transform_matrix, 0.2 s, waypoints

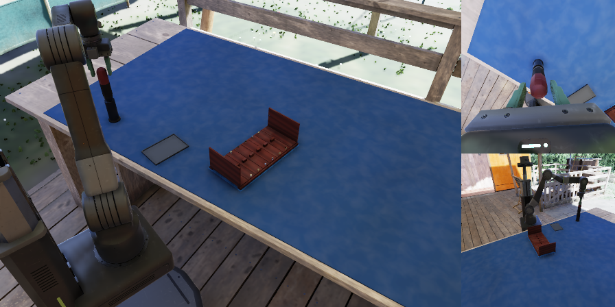R 294 523 218, 0 -1 -100, 85 -53 0, 50. Base. Camera -75 -755 958, 44 59 -68, 79 -61 -2
matrix: 0.533 0.846 0.001 0.294 0.846 -0.533 -0.007 0.523 -0.005 0.005 -1.000 0.218; gripper: 0.050
base: 0.000 0.000 0.000

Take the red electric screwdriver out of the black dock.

matrix: 0.544 0.839 -0.001 0.293 0.839 -0.544 -0.007 0.522 -0.006 0.003 -1.000 0.190
